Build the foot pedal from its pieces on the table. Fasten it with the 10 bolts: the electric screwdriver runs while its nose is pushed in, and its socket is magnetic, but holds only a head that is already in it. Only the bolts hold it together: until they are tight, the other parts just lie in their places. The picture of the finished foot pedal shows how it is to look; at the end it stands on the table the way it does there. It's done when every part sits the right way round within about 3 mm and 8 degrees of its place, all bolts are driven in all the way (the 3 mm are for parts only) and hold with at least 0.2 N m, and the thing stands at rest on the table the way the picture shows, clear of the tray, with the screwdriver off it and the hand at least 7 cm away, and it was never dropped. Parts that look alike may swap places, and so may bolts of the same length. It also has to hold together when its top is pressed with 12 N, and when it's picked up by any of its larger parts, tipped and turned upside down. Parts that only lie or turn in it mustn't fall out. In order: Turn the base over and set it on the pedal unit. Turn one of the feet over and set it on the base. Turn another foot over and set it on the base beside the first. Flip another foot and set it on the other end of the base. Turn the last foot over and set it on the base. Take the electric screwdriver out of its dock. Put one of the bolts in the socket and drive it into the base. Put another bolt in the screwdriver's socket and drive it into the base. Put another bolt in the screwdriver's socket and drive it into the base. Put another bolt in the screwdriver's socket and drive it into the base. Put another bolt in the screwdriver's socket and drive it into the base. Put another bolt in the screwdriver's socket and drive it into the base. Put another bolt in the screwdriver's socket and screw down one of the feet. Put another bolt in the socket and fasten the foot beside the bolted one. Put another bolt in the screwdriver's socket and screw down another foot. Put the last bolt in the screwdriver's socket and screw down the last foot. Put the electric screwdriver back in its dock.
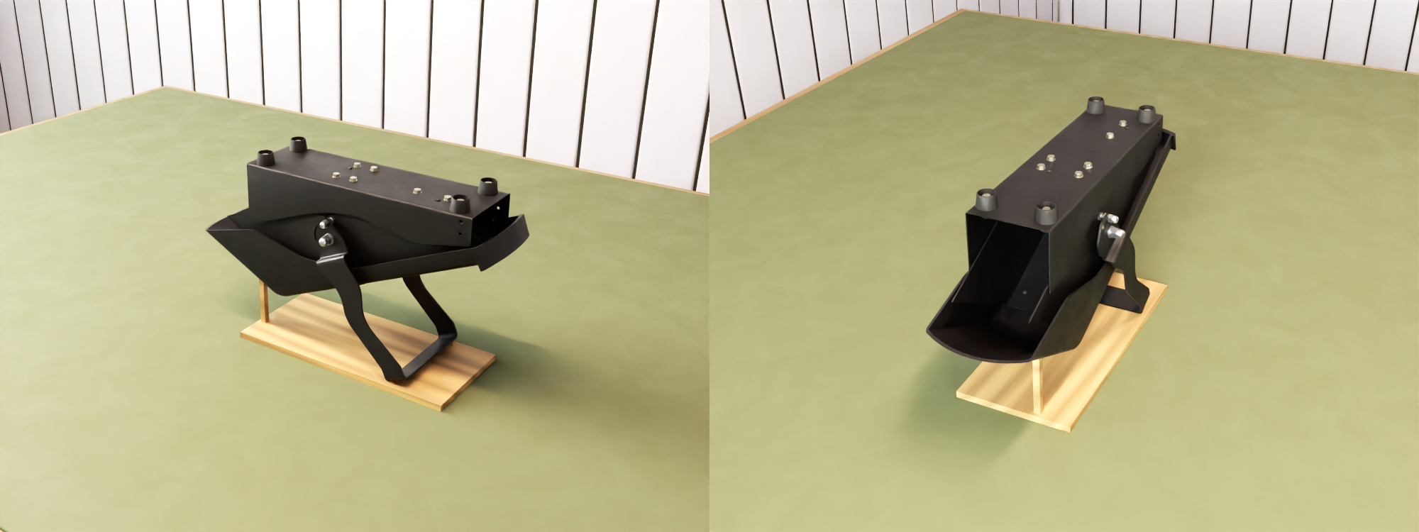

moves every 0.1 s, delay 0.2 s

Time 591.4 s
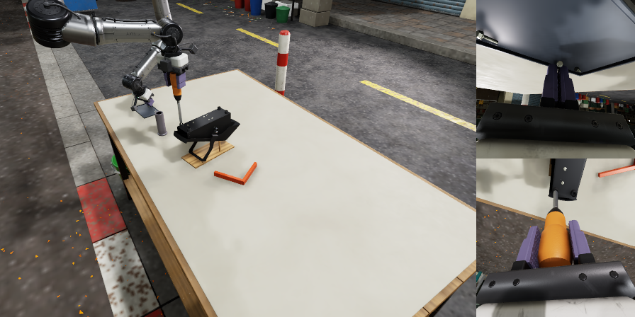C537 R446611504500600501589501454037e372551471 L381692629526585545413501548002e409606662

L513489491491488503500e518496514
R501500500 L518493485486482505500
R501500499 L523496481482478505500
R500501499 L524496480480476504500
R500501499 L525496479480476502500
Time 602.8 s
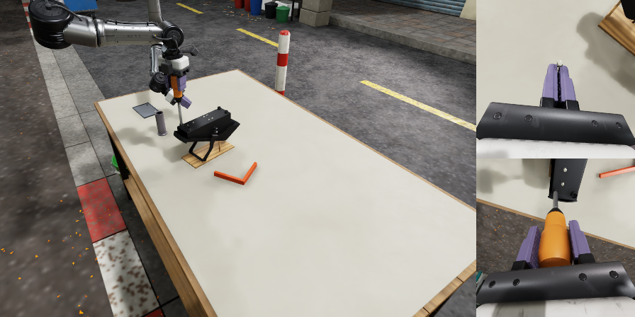C537 R446613504499600501589501454037e373552472 L442674585580557481478500403002e395606665

hold
hold
R499504500
hold
hold
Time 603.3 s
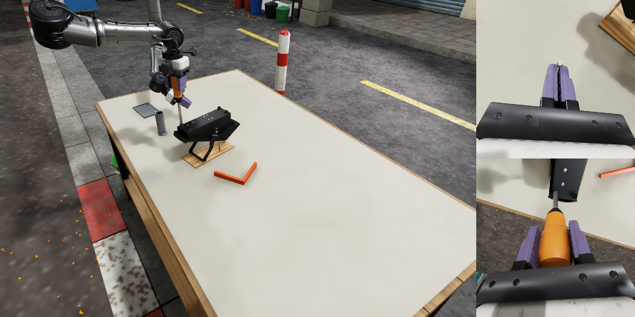C537 R446613504499600501589501454037e373552472 L442674585580557481478499403002e395606665

R500504500
hold
R500504500
hold
hold
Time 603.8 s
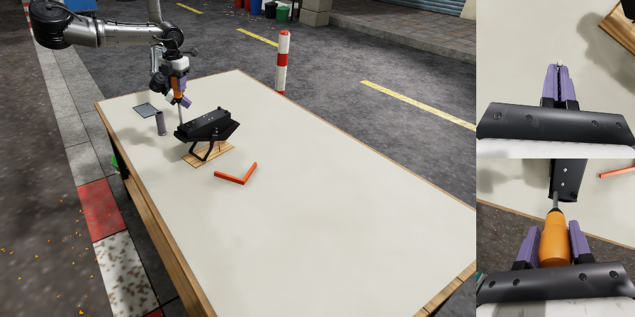C537 R446613504499600501589501454037e373552472 L442674585580557481478499403002e395606665

R500504500
hold
hold
hold
R500504500
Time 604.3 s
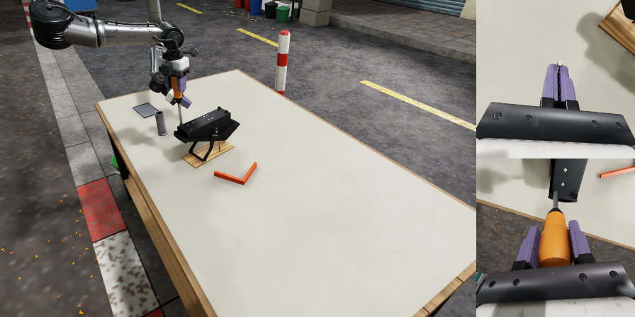C537 R446614504499600501589502454037e373552472 L442674585580557481478500403002e395606665

hold
hold
hold
R499504500
hold
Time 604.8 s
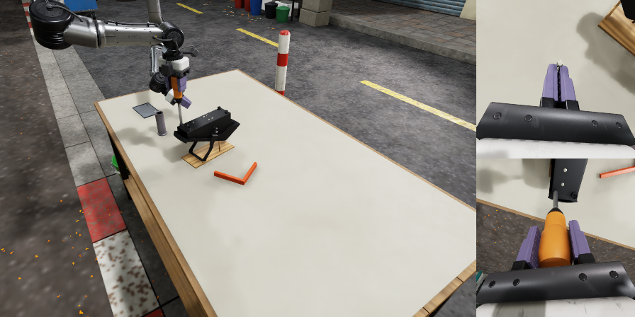C537 R446614504499600501589502454037e373552472 L442674585580557481478500403002e395606665

hold
hold
hold
R499504500
hold
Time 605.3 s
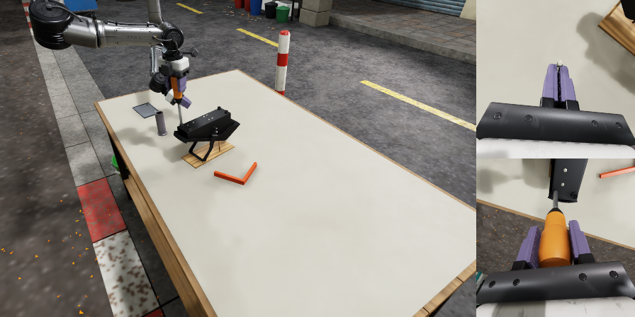C537 R446614504499600501589501454037e373553472 L442674585580557481478500403002e395606665

hold
hold
hold
hold
hold
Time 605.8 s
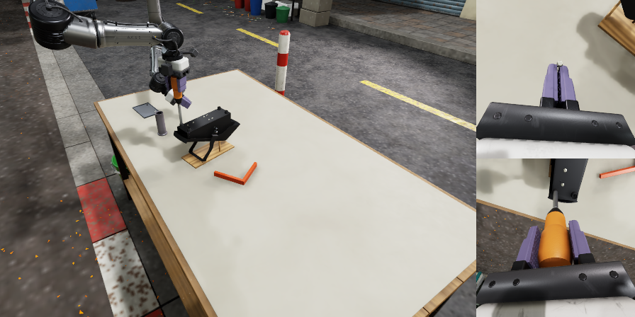C537 R446614504500600501589501454037e373553472 L442674585580557481478500403002e395606665

hold
hold
R500503500
hold
R500501500
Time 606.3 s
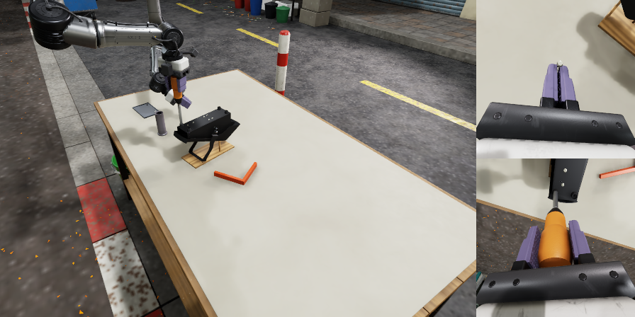C537 R446614504500600501589501455037e372553472 L442674585580557481478500403002e395606665

R500499500
R500499500
R500500500
R500500500
hold
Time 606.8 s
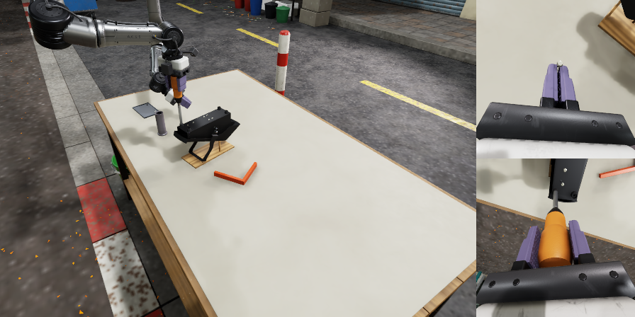C537 R446613504499600501589501454037e373552472 L442674585580557481478500403002e395606665

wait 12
R500499500
R500498500
R500496500
R500491501
R501485504
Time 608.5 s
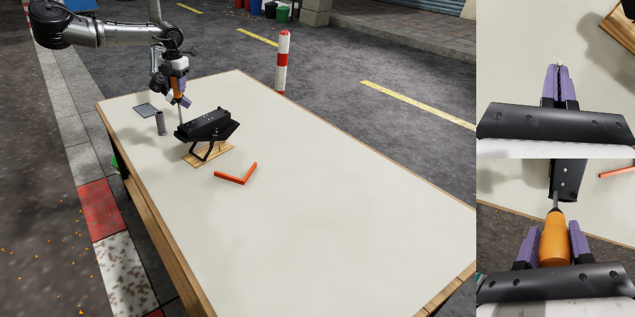C537 R446613504500600501589501454037e372552472 L442674586580557481478500403002e395606665

R501485513
R500490525e510499503
R499495536500499500500
R499497544500498500500
R499499549500498500500
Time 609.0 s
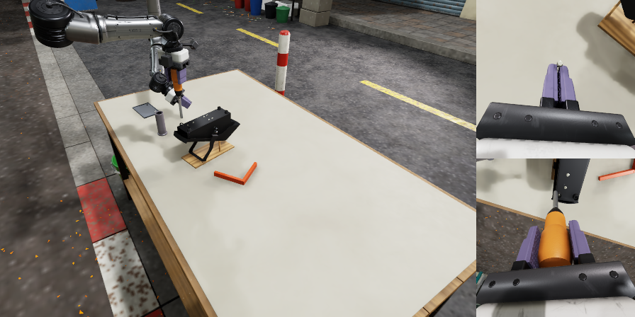C537 R446608510500600501589501454037e374551472 L442674585580557481478500403002e395607665

R500501548
R501506548500499500500
R502511549500498500500
R502515549
R501515546500499500500
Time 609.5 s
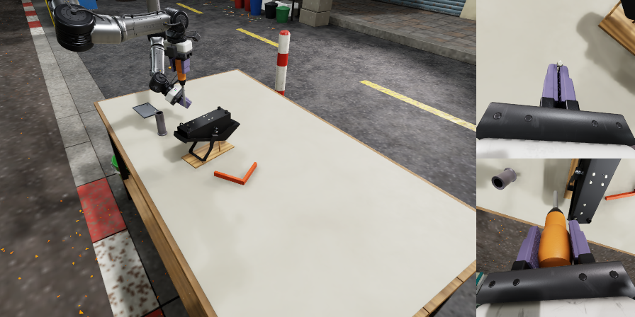C537 R446609534500600500590500457037e385557480 L442674585580557481478500402002e395607665

R500515544500499500500
R500515547501498500500e520514530
R500515548501498500500 Le504500500
R500515545
R500512536500499500500
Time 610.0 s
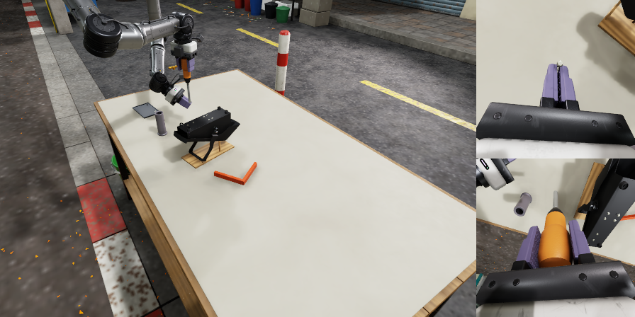C537 R447617560500600501591500459037e397566496 L442674585580557481478500403002e395607665

R500507523
R500502511
R500500504
hold
hold
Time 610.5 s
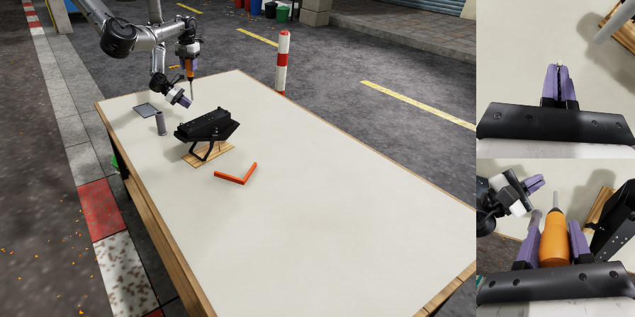C537 R447623576500600501592501461037e403571508 L442674585580557481478500403002e396607665

hold
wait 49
R500499500500502500500 L501500499
R500499500500504500500 L502501497501500501500
R500499500500510500500 L503501493501500503500
R500499500500517500500 L503501488501500505500
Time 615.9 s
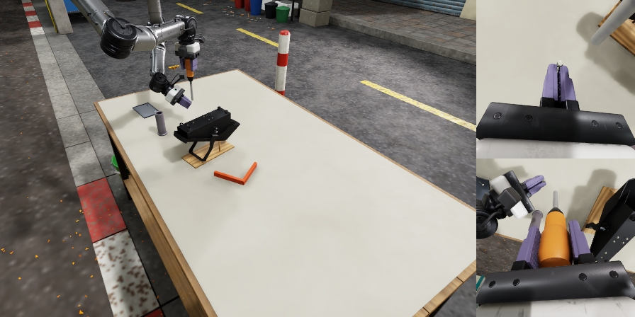C537 R447623576500600501591501459037e402572508 L442674585580557481478500403002e396607665

R499499500500517500500 L504502485501499506500
R499499501500512500500 L505502483501500506500
R500499500500506500500 L505501487501500505500
L503500493
L501500497
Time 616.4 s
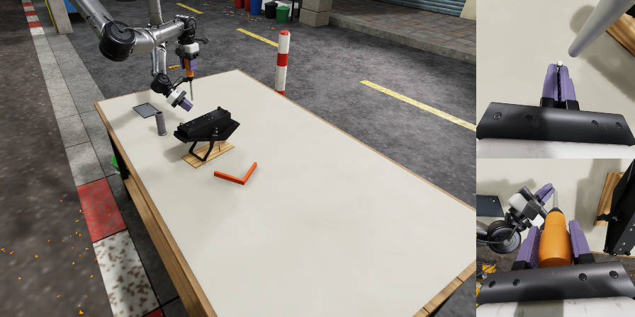C537 R447623577500600501579500439037e400574509 L444675578575564483478500402002e397607659

L501500499
hold
hold
L500500500
hold
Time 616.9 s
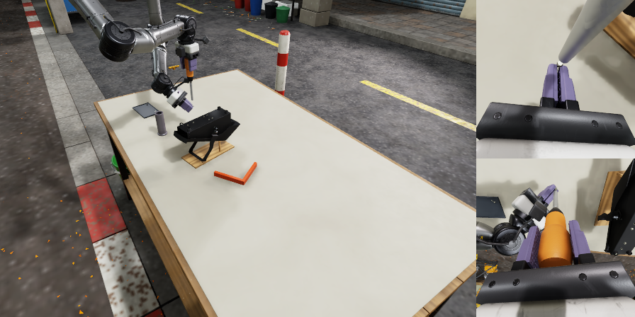C537 R447623577500600501579501438037e400575509 L445675577574565484478500402002e398607657

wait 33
L500498500500501501500
L500495500500502501500
L500492501500503500500
L500489502500504499500
L500489501500503500500
L500491501500502500500
L500494500
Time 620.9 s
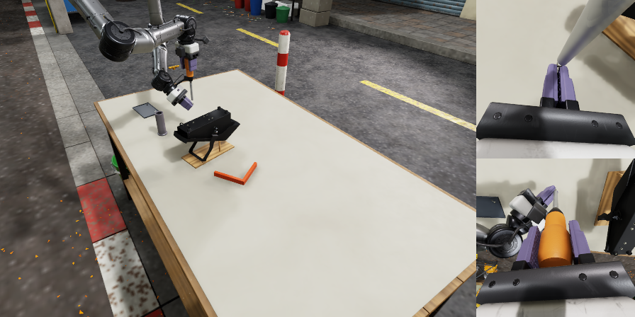C537 R447623577500600501579501438037e400575509 L445672577573565480474500403002e398607660

L500496500
L500498499500497500500
L500499499500495500500
L499499499500494500500
L499499500500494500500
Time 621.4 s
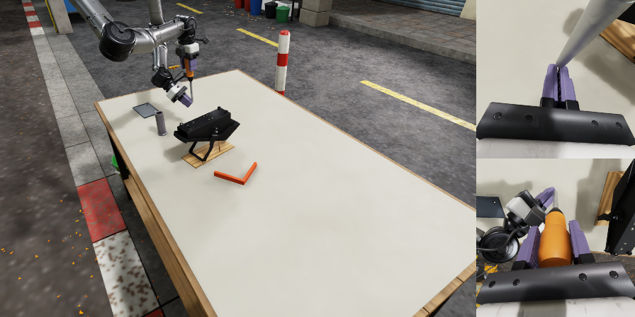C537 R447623577500600501579501438037e400575509 L445669578573566480474500403002e398607662

L500499500500494500500
L500499500500495500500
L500499500500498500500
L500499500500502500500
L500499500500504500500
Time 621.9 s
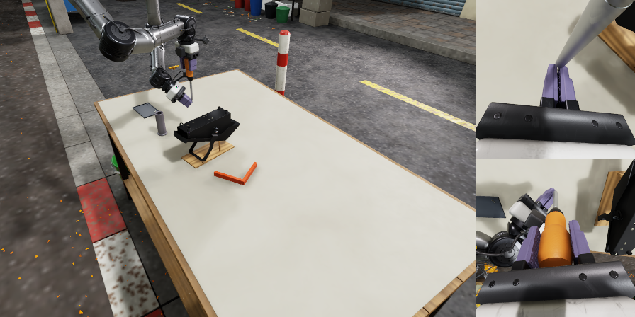C537 R447623577500600501579501438037e400575509 L444668577575566488484500401002e395607658

L500499500500504500500
hold
hold
hold
hold
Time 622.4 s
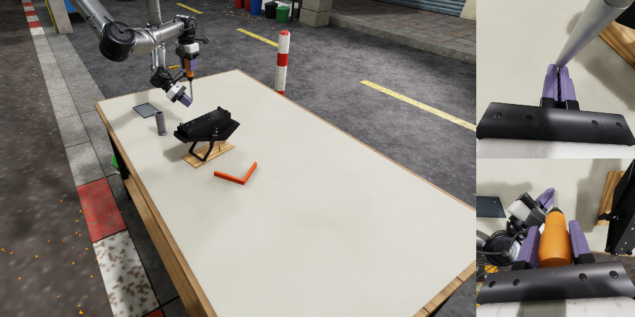C537 R447623577500600501579501438037e400575509 L444668578574566485480500402002e396607660

hold
hold
hold
hold
hold
hold
L500499500500500499500
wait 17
L500500500500500500514
L500500500500500500508
hold
hold
hold
hold
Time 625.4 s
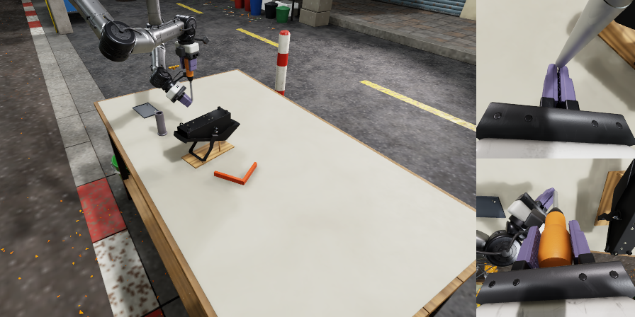C537 R447623577500600501579501438037e400575509 L444668577574566485480500402002e396607660

R500498500 L499500501500500500519
R500496500 L496500502
R500492498 L490500503500501501500e498499506
R501486492 L482501505501503502500
R502482483500499500500 L477503507502506505500
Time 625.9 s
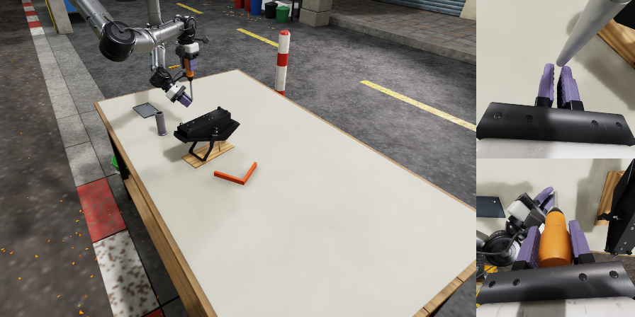C537 R447622577500600501579501438037e400574509 L443668578574566485480500402013e395607661

R503482470500498500500 L475505509503512510500
R505483461500497500500 L476505511505518514500
R505483457500497500500 L476506513508522517500e517496529
R505482455500497500500 L475507514510523518500
R505482454500496500500 L476508514511524518500
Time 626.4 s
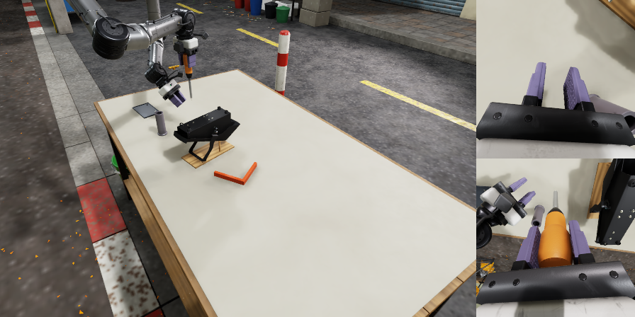C537 R448614565500600501580501440037e398569500 L432669582561576477463501407028e394606670

R506482453500496500500 L474508516512525517500
R506486453500497500500 L475507517514524516500e529496509
R506490452500497500500 L475507518516524515500
R505495452499497500500 L477506517516523513500
R505497451499497499500 L477505518517523511500
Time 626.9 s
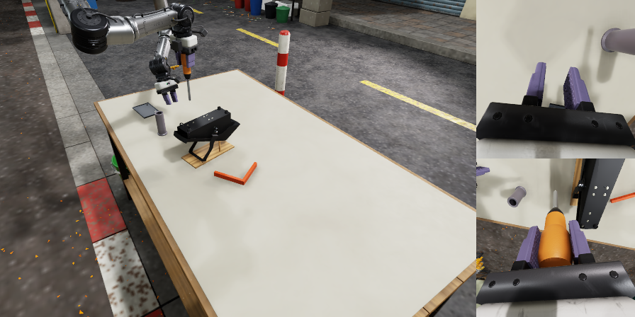C537 R450606540500600501584501446037e390559485 L418673591523595477427502432028e407604679

R505499449500496500500 L478506520519523509500
R506499449500496500500 L478506520520524508500
R506499454500497500500 L478505519521524506500
R504499462499498500500 L479505520521524504500
R502501470499498500500e493491493 L479505520522525503500
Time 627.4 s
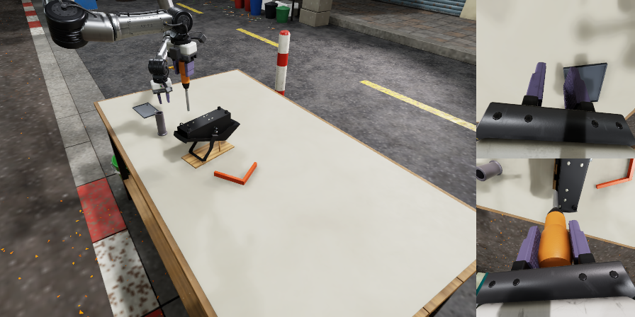C537 R453605514500600501587501452037e381553475 L406676602501600505405502470028e415603676

R502502477 L481505520521524501500
R501502482 L482504518520522499500
R501501488 L485506515517518498500
R501500493 L490510510512513499500
R501499496 L495511506507509499500
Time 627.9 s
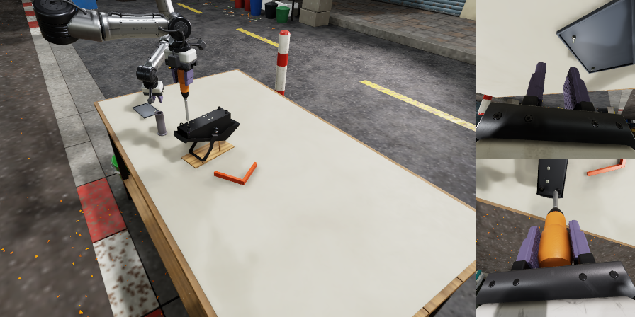C537 R454606498499600501589501454037e377549472 L395679613508591541401502514028e414605665

L498509503
L499505500
L500502500
hold
hold
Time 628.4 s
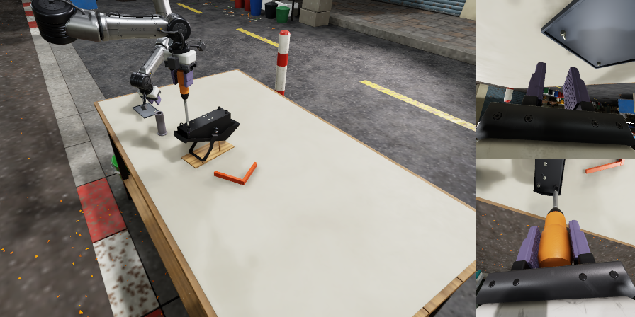C537 R454606496500600501589501454037e377549472 L392683616516585550404501529028e412606659

hold
hold
hold
hold
hold
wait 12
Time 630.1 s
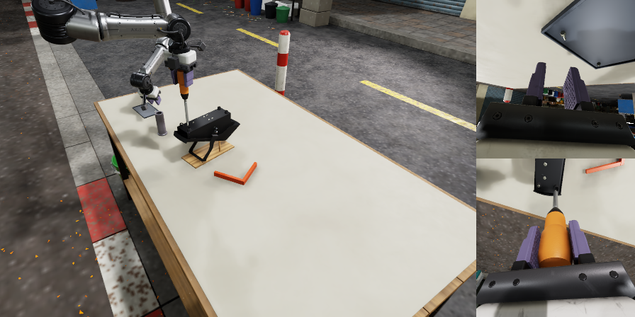C537 R454606496500600500589501454037e377549472 L392683616516585550404501528028e412606660

hold
hold
hold
hold
hold
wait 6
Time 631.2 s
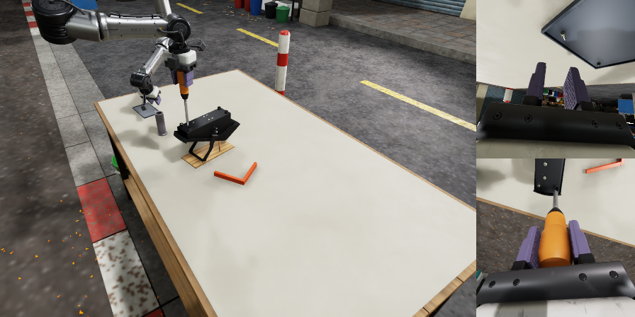C537 R454606496499600500589501454037e377549472 L392683616516585550404501528028e412606660

hold
hold
hold
hold
hold
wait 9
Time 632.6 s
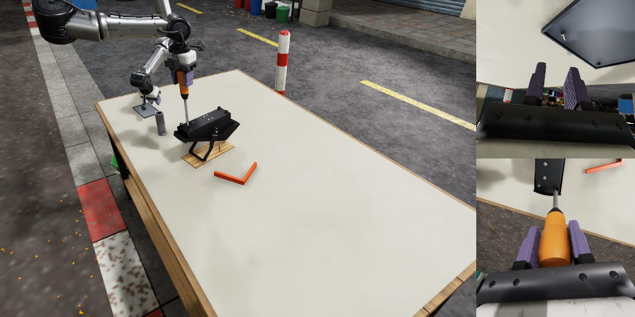C537 R454606496500600500589501454037e377549472 L392683616516585550404501528028e412606660

hold
hold
hold
hold
hold
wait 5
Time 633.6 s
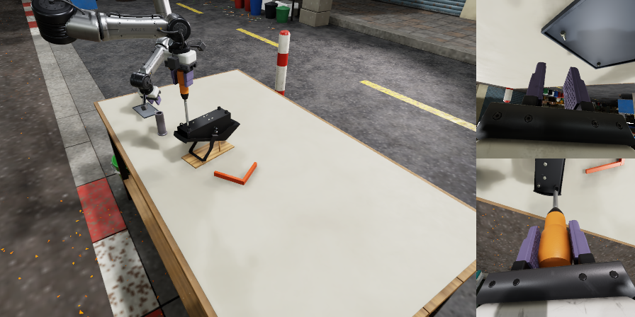C537 R454606496500600500589501454037e377549472 L392683616516585550404501528028e412606660

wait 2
L500500500501500500482
R501500499 L500502500
R501502499 L500504499500500500500
R501504500 L499507500
R501506500 L498511501
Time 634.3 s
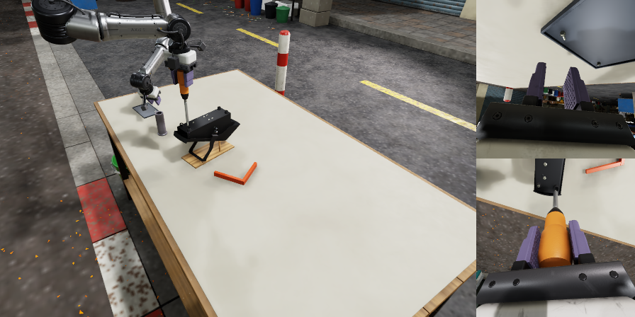C537 R454606496500600500589501454037e377549472 L392683616516585550404501528024e411606659

R501506500 L498514501
R500505500 L498515500
R500504500 L499512500500501500500
R500503500 L500509500
R501502501 L501507500
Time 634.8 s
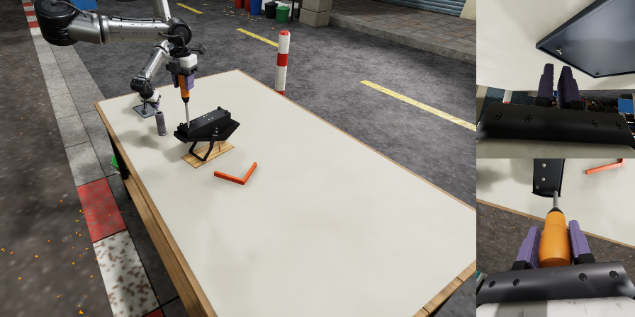C537 R454609496499600500589501454037e377551473 L391690616516585550404501528010e409606656

R501501500 L500506500
R500501500 L500504500
L500502500500500500490
L500501500
hold
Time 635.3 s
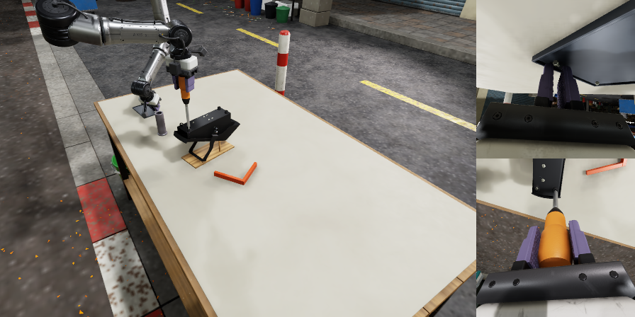C537 R454610496499600500589501454037e378551473 L391693616516585550404501529010e408606654

hold
hold
hold
hold
hold
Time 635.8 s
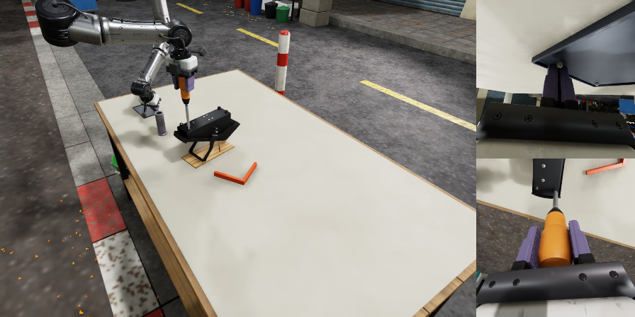C537 R454610496500600500589501454037e377551473 L391694616516585550404501529002e408606654

hold
hold
hold
hold
hold
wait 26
